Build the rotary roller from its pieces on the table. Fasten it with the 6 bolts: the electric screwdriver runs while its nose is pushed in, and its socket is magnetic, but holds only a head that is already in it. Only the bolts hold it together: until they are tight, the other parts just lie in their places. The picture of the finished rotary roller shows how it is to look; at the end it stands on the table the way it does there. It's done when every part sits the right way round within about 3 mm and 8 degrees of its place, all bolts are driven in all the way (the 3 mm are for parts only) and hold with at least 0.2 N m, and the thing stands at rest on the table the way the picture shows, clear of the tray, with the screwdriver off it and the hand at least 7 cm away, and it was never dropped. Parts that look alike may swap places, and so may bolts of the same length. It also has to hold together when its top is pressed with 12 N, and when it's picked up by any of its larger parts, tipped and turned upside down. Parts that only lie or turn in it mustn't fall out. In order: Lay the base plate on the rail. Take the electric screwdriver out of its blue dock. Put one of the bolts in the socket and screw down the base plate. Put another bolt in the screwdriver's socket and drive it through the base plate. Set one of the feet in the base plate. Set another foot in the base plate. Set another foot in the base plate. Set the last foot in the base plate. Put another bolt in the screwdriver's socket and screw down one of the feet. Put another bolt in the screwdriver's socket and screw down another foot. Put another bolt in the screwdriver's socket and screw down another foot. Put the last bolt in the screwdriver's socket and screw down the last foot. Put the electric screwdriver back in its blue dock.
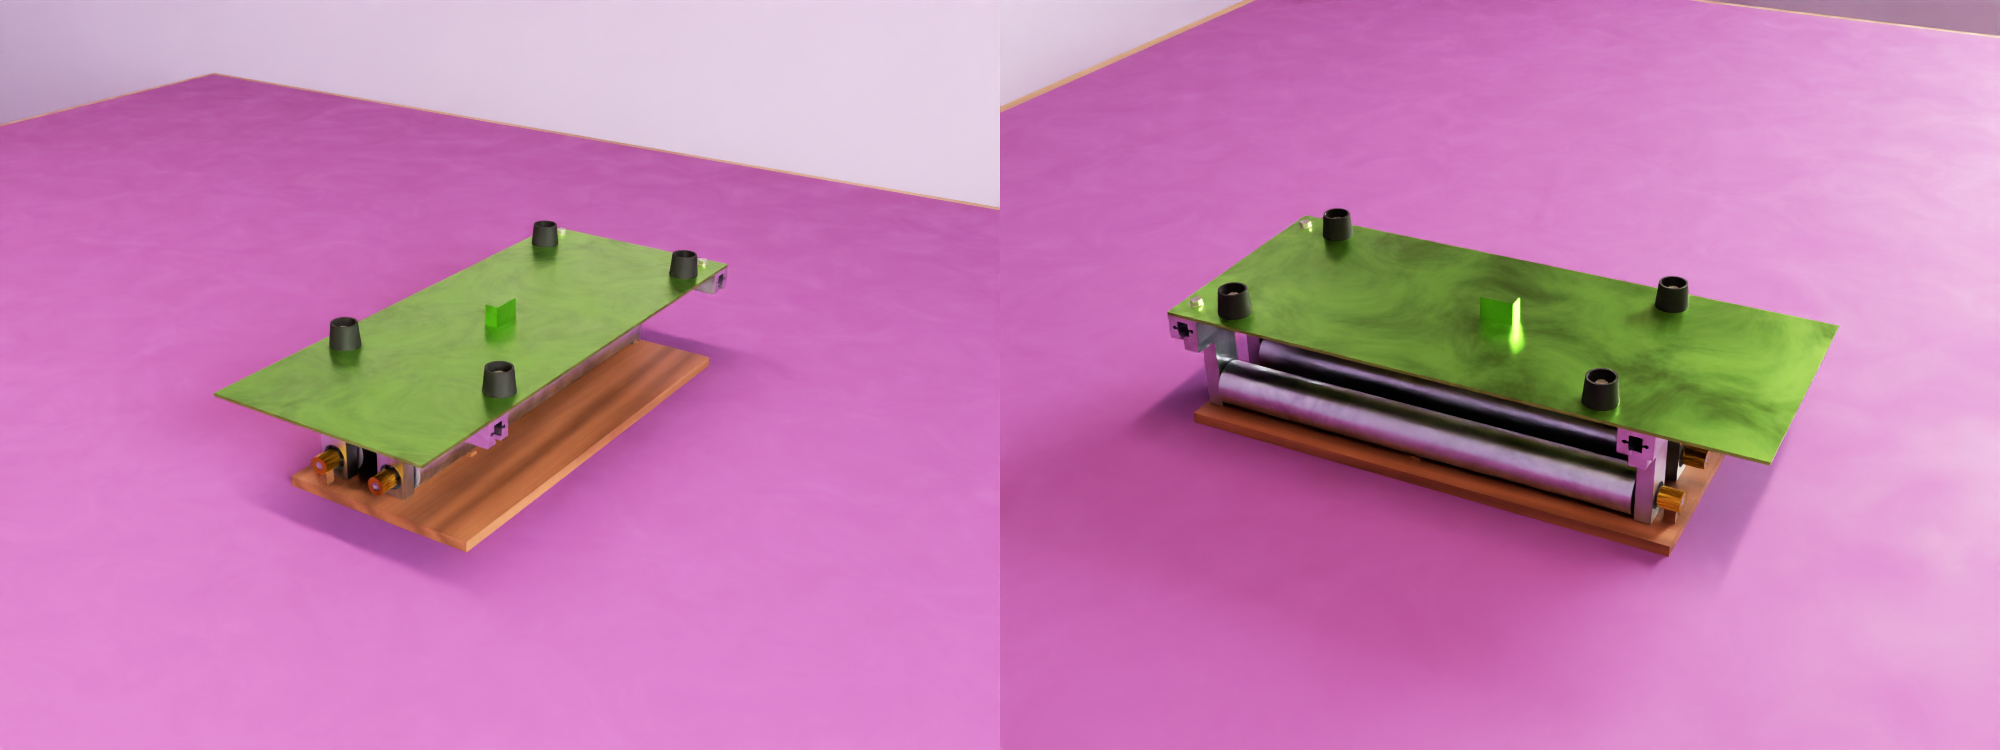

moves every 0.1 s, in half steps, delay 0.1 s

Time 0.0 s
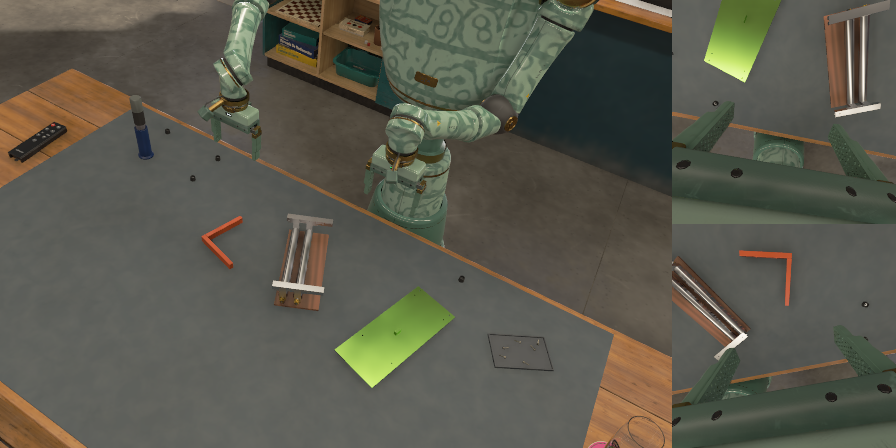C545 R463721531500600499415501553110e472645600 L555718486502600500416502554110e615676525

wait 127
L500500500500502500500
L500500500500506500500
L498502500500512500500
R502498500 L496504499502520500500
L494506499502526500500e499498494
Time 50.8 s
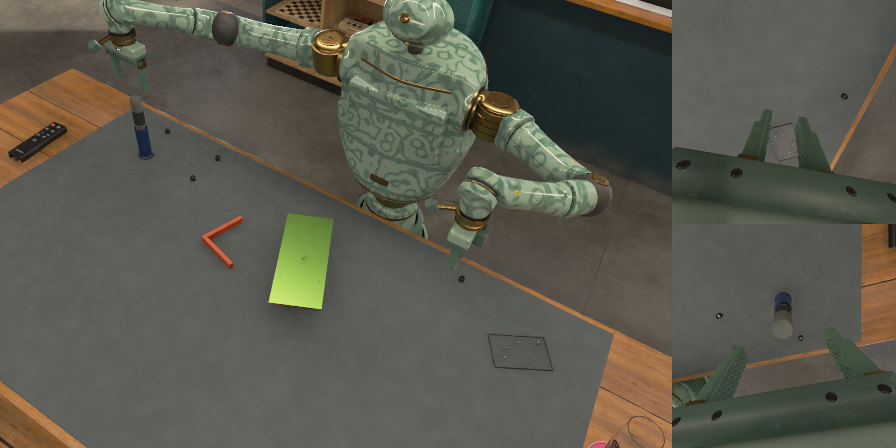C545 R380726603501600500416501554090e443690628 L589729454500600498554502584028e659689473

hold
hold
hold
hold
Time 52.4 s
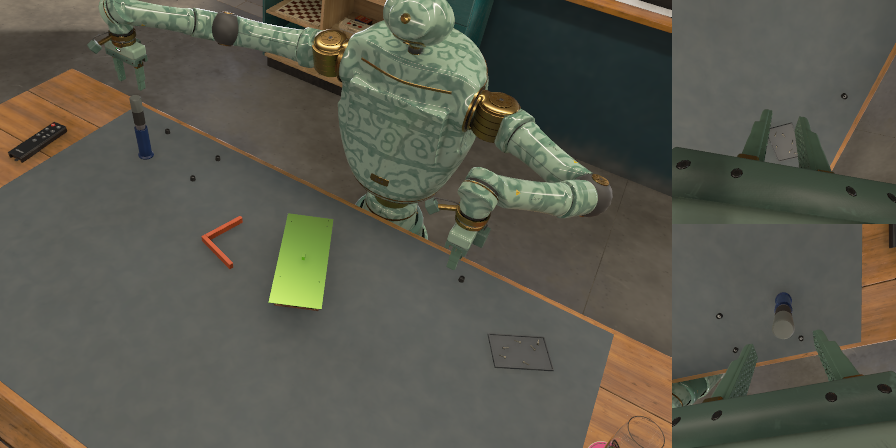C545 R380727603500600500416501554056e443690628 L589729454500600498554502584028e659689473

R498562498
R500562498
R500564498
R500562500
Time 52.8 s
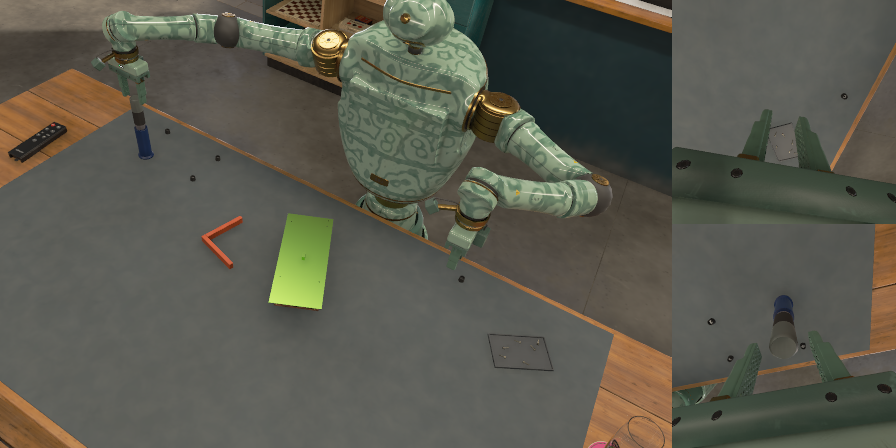C545 R380740602501600500416501554056e444693630 L589729454500600498554502584028e659689473

R502562500
R502556502
R500548502
R500528502
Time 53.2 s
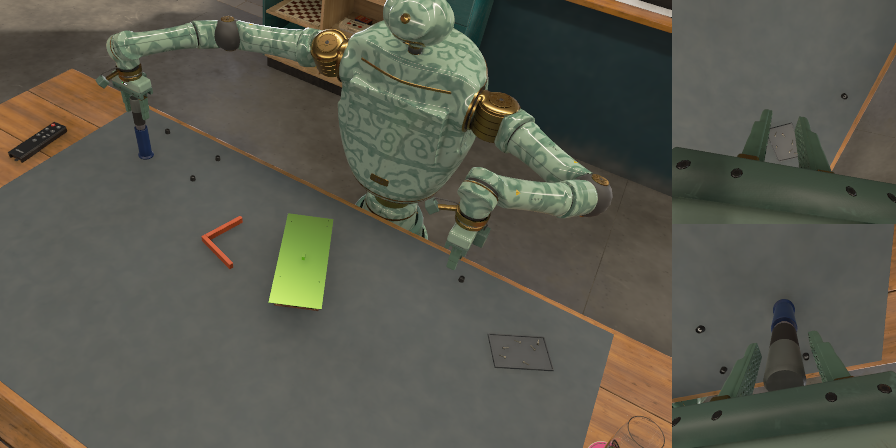C545 R380753602501600500416500554056e444695631 L589729454500600498554502584028e659689473

R500512500
hold
hold
hold
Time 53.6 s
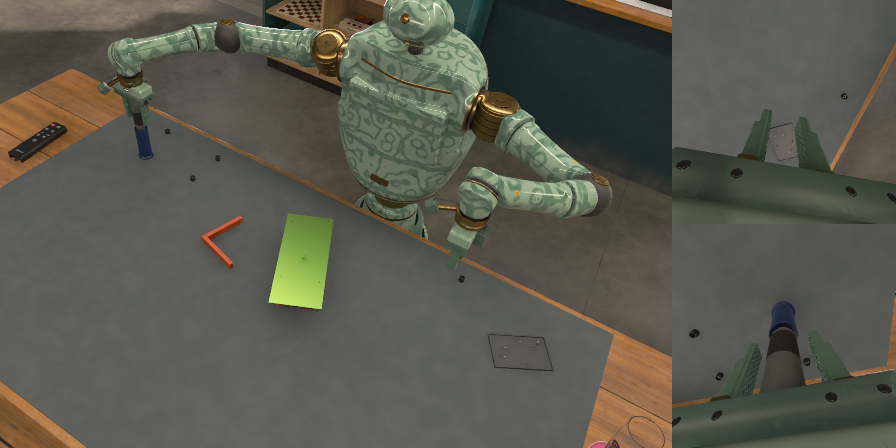C545 R380757602500600500416500554056e444697630 L589729454500600498554502584028e659689473

hold
R502500502
R502502502
hold
R500504502
R500506500
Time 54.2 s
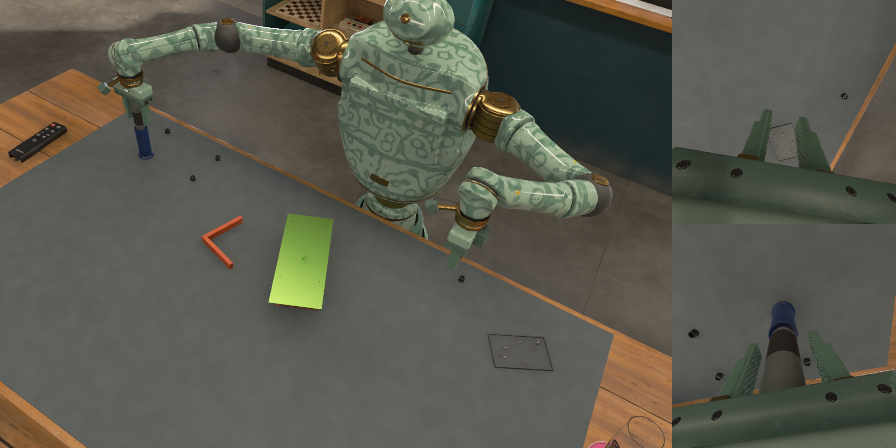C545 R380757602500600500416500554056e444696630 L589729454500600498554502584028e659689473

R502506500
R502504502
R502504502
R500500500
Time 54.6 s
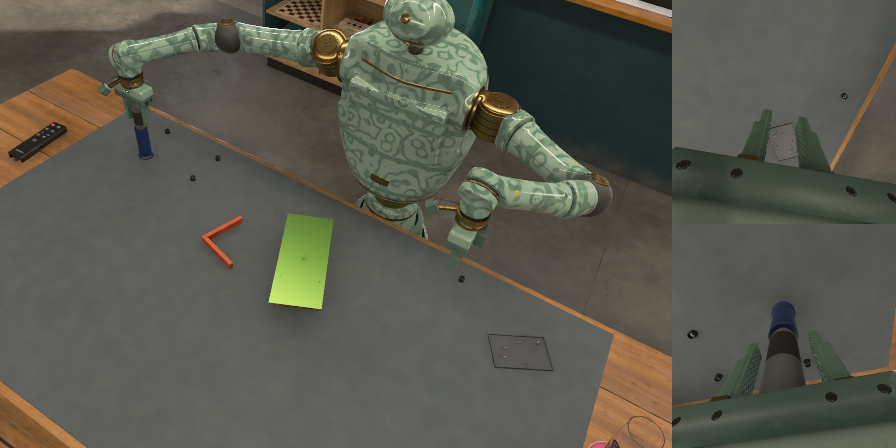C545 R380758602500600500416500554056e444697630 L589729454500600498554502584028e659689473

R500500500
hold
hold
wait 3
R502500502500500500460
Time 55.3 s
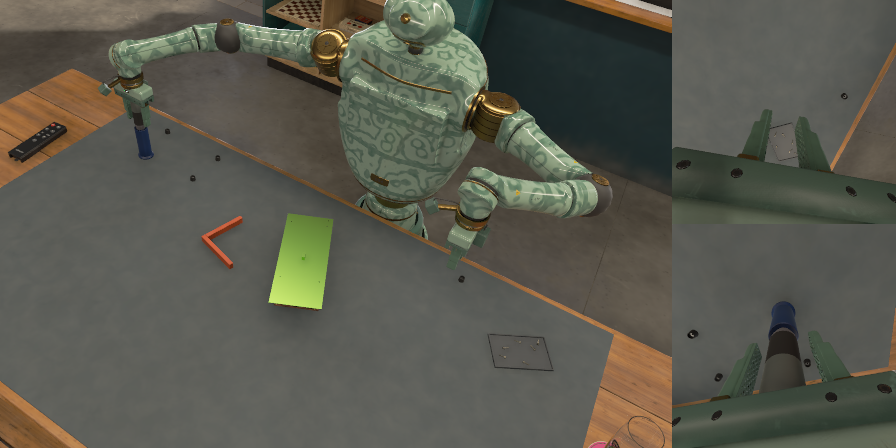C545 R380758602500600500416500554056e444697630 L589729454500600498554502584028e659689473

R502500502500500500460
R500500502500500500460
R500500502500500500490
R500500502500500500490
R500500502500500500490
hold
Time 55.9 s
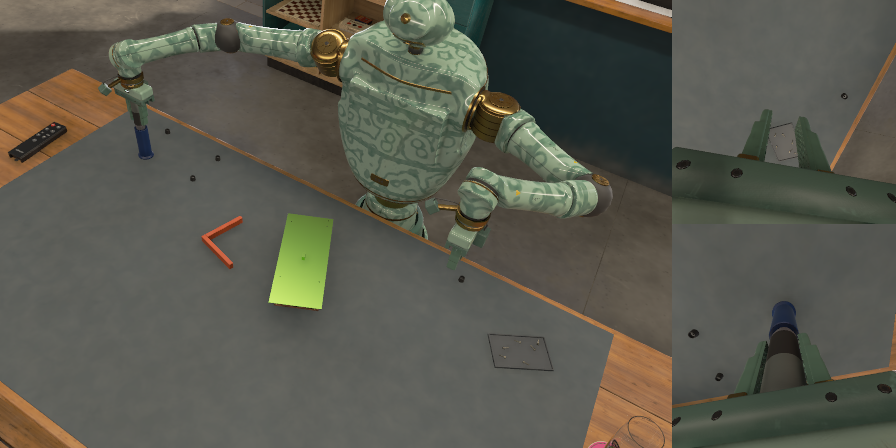C545 R380758602501600499416501554033e445697630 L589729454500600498554502584028e659689473

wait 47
L500498502500500500540
R500492502 L515508496500500500540
R498480502 L536522490500500500540
R500458502 L560536481500500500540
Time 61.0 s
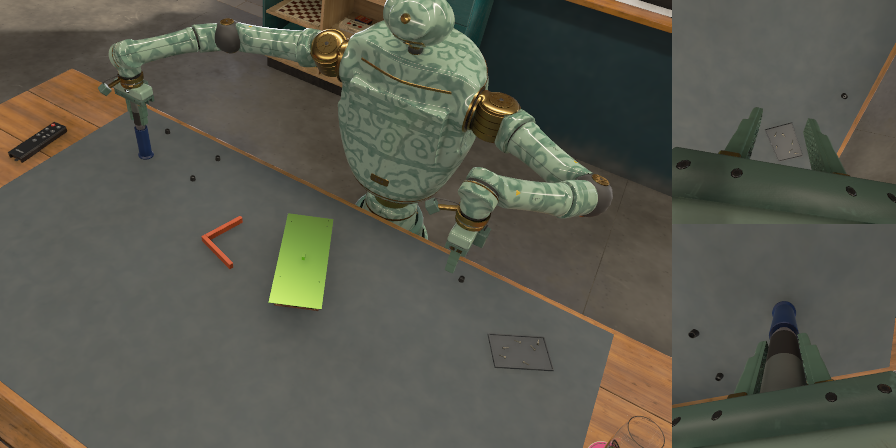C545 R380758602501600499415501553033e444697630 L590729454500600498554502584065e660689473

R502434500 L577546474500500500536
R502418500 L584550469
R502410502 L584550469
R502410500 L583548473
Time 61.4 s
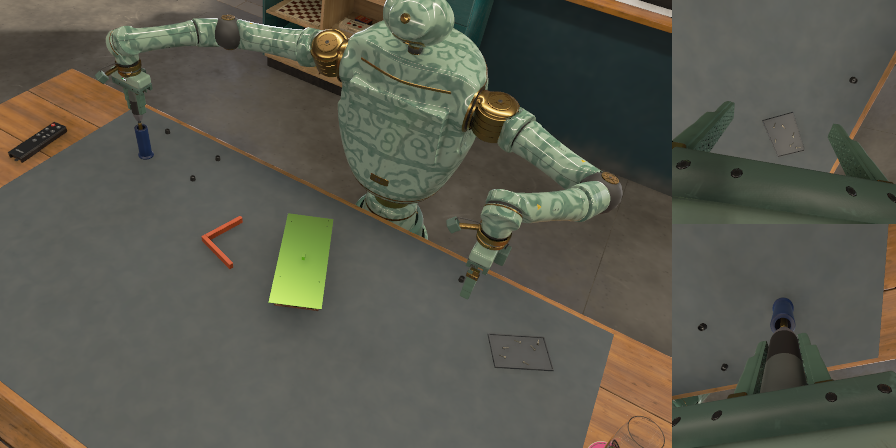C545 R380746603500600500416501554033e445694631 L604738449500600498554501584110e670692481

R502412498 L583546475498500500500
R512428486500500502500 L583542475
R530452466498500502500 L581540475
R547472447495500503500 L581542475
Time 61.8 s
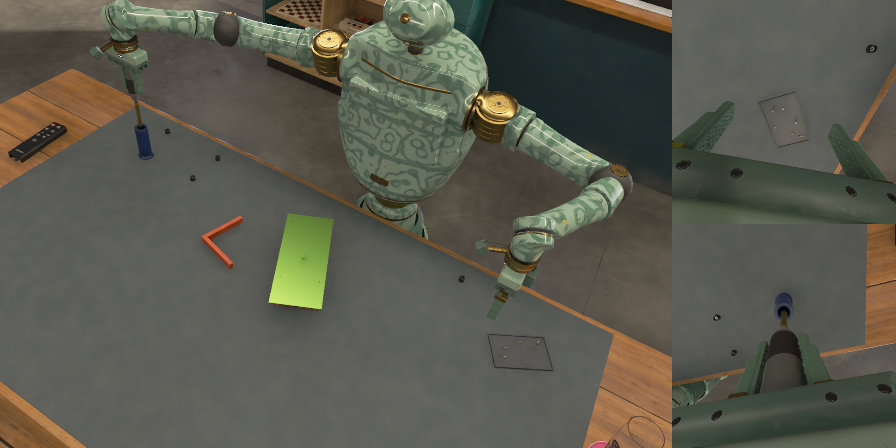C545 R381729602500600499416501554033e444691630 L621748443501600498554501584110e679692489

R562484431491500503500 L581544475
R573490425491500503500 L581546477
R582490420491500503500 L581546477
R582490420489500504500 L566538480
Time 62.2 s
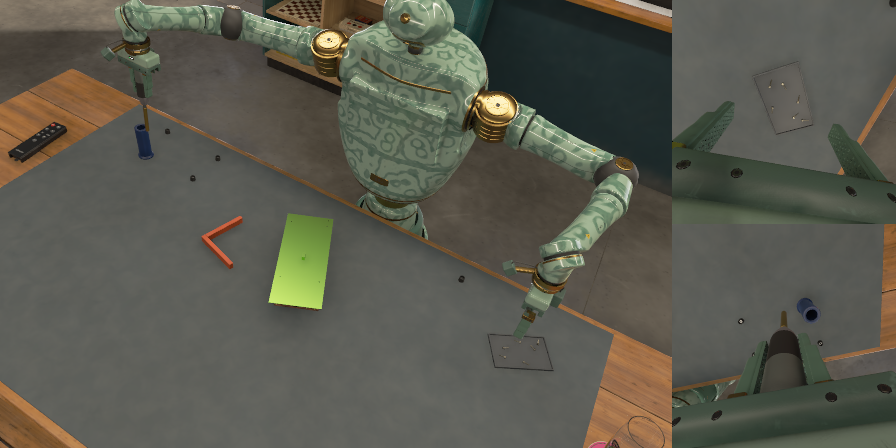C545 R392725589497600495416500554033e447689636 L638758438501600498554501584110e684691494

R580494422489498502500 L549530484498502500500
R577496423489498502500 L530520491
R575498423491500503500
R575498423491500505500
